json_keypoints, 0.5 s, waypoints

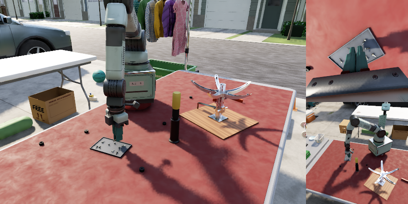R -124 -436 44, 0 2 -100, 50 -86 -2, 6. Camera -134 -1239 548, 18 90 -40, 98 -19 1
{"arm": {"points": [-123.8, -438.6, 164.0, -130.1, -425.0, 44.2, -117.0, -447.5, 43.8]}}

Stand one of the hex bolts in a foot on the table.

{"arm": {"points": [-50.3, -390.9, 229.7, -65.3, -366.1, 112.8, -47.7, -375.3, 110.4]}}
